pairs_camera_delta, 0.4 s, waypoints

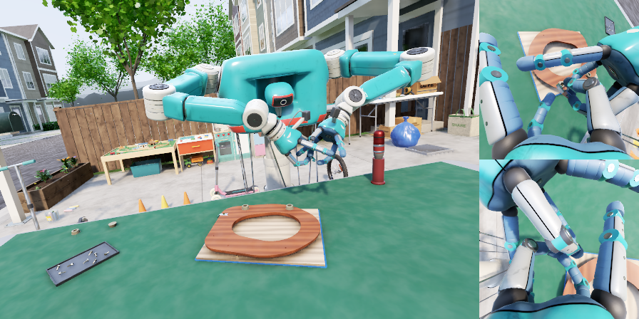R 211 -2 750, 78 57 26, -48 81 -35, 0, tips 0 -5 111, 85 0 118, 0 5 111, -75 0 122. L 221 -6 727, -54 82 -20, -75 -58 -32, 23, tips 0 18 123, 96 0 108, 0 -18 123, -96 0 109. Base. Camera 382, -12 -96 -25

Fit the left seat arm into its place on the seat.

R: position x=+0 y=+0 z=+0 rotation rx=-0.2 ry=-0.2 rz=+0.4 thumb thumb_x=+0 thumb_y=+5 thumb_z=-3 index index_x=+0 index_y=+0 index_z=+0 middle middle_x=+0 middle_y=-8 middle_z=-6 ring ring_x=+0 ring_y=+0 ring_z=+0 | L: position x=-4 y=+6 z=-2 rotation rx=-0.2 ry=+0.0 rz=+0.0 grip=-1 thumb thumb_x=+0 thumb_y=-1 thumb_z=+0 index index_x=+0 index_y=+0 index_z=+0 middle middle_x=+0 middle_y=+0 middle_z=+0 ring ring_x=+0 ring_y=+0 ring_z=+0
